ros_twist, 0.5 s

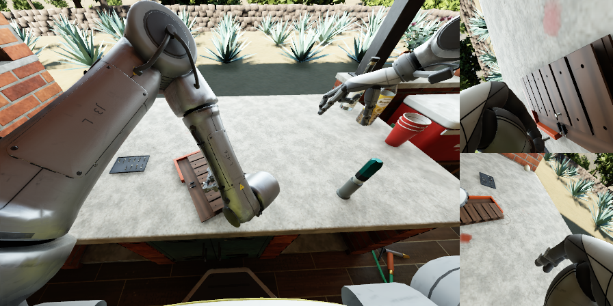R 538 -380 280, 0 0 -100, 64 77 0, 104, tips 9 -10 133, 26 112 135, 7 112 136, -11 43 71. L 434 70 82, 3 89 -46, -97 14 21, 0, tips 19 -45 123, 19 -57 123, 7 -47 76, -11 -44 68. Base. Camera 134 -7 548, 69 -3 -72, -4 -100 0

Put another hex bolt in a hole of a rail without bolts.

right_twist: {linear: {x: 0.000, y: 0.000, z: 0.000}, angular: {x: 0.00, y: 0.00, z: 0.00}}
right_gripper: {position: 0.103}
right_thumb: {thumb_x: 0.000, thumb_y: 0.000, thumb_z: 0.000}
right_index: {index_x: 0.000, index_y: 0.000, index_z: 0.000}
right_middle: {middle_x: 0.000, middle_y: 0.000, middle_z: 0.000}
right_ring: {ring_x: 0.000, ring_y: 0.000, ring_z: 0.000}
left_twist: {linear: {x: -0.020, y: -0.027, z: -0.055}, angular: {x: -0.03, y: -0.34, z: -0.05}}
left_gripper: {position: 0.000}
left_thumb: {thumb_x: 0.000, thumb_y: 0.000, thumb_z: 0.000}
left_index: {index_x: 0.000, index_y: 0.000, index_z: 0.000}
left_middle: {middle_x: 0.000, middle_y: 0.000, middle_z: 0.000}
left_ring: {ring_x: 0.000, ring_y: 0.000, ring_z: 0.000}
cmd_vel: {linear: {x: 0.000, y: 0.000}, angular: {z: 0.000}}
